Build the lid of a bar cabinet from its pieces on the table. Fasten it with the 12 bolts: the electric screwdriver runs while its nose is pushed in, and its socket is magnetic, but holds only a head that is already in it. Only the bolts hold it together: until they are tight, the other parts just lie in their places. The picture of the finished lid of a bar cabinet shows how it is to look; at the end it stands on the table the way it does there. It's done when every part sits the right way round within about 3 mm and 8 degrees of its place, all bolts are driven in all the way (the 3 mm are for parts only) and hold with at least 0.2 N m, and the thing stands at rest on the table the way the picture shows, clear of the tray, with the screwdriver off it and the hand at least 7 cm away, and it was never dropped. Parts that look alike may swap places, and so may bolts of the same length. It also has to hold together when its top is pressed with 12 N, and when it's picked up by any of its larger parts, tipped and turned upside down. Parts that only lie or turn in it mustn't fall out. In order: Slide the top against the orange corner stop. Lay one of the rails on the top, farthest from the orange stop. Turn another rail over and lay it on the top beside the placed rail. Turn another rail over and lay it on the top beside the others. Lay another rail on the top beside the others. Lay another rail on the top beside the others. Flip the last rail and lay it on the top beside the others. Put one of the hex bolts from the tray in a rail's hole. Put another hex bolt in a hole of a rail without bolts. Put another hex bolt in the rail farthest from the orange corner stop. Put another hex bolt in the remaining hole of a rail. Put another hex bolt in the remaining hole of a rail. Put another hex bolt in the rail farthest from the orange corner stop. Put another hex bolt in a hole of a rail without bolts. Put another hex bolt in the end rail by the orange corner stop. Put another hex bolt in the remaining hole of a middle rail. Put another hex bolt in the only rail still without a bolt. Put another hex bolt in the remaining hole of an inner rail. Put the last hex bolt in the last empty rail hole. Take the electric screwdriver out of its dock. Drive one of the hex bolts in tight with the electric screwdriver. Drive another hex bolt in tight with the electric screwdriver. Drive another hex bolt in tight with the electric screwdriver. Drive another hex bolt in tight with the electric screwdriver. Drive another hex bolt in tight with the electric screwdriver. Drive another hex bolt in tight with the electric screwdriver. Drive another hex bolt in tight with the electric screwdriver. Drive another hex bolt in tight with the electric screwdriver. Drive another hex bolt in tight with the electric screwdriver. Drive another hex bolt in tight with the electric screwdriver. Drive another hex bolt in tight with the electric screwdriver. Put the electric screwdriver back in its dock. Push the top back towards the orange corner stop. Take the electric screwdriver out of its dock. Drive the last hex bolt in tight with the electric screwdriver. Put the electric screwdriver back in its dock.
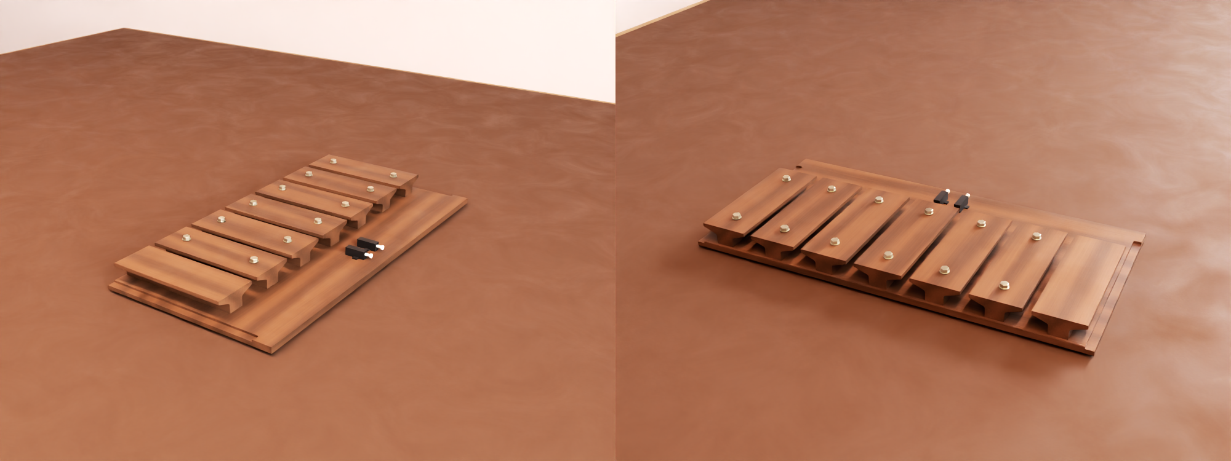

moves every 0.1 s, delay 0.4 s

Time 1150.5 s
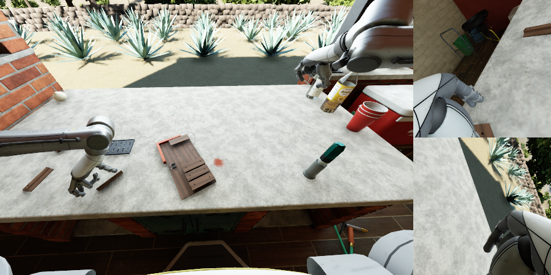C546 R594556376538591519455500589030t514519622i516583624m507547580r489544571e638505272 L391627315499600499560502580104t509510633i526389635m507387635r489456571e353544278

Re500500501 L509497508
L505497504
hold
hold
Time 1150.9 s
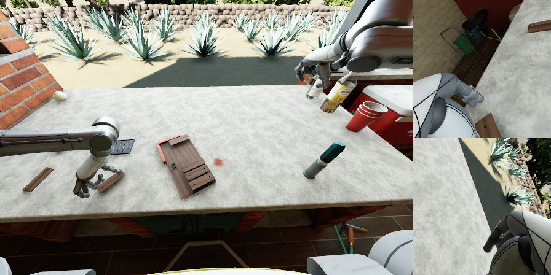C546 R594556376538591520455500589030t514519622i516583624m507547580r489544571e638505272 L396626315499600499560502580104t509510633i526389635m507387635r489456571e355545282

hold
hold
hold
hold
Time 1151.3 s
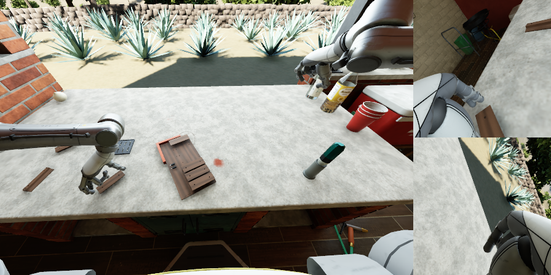C546 R594556376538591519455500589030t514519622i516583624m507547580r489544571e638505272 L399625317499600499560502580104t509510633i526389635m507387635r489456571e357544285

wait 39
L500500499
L500503499
L500506499
L500510500
L499512500
L499509500
L500505499
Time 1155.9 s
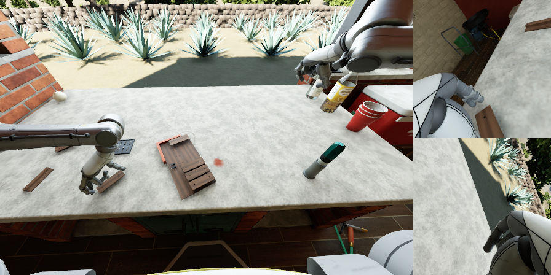C546 R594556376538591519455500589030t514519622i516583624m507547580r489544571e638505272 L399626317499600499560502580104t509510633i526389635m507387635r489456571e357544285

L500502499
L500502499
hold
L500501499
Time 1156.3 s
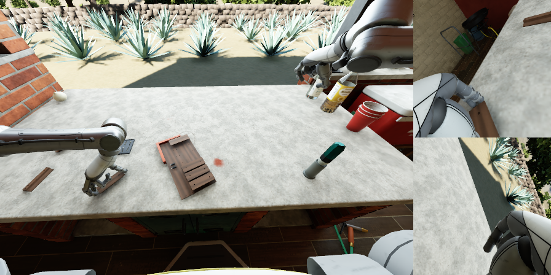C546 R594556376538591519455500589030t514519622i516583624m507547580r489544571e638505272 L399630317499600499560502580104t509510633i526389635m507387635r489456571e357547286

Lm500503501
Lm500506501
L500500499m500505500
Lt500495502i499501500m499500500
